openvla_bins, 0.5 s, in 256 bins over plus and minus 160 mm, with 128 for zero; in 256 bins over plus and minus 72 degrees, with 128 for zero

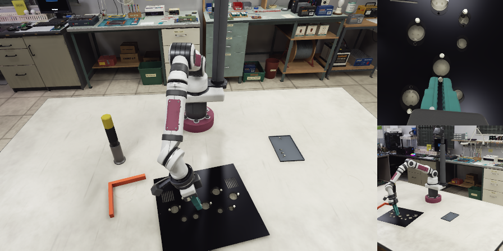R 30 252 729, 31 71 63, 22 60 -77, 6. Camera 675, -3 -78 -62

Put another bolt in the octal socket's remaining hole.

128 129 129 128 128 128 0
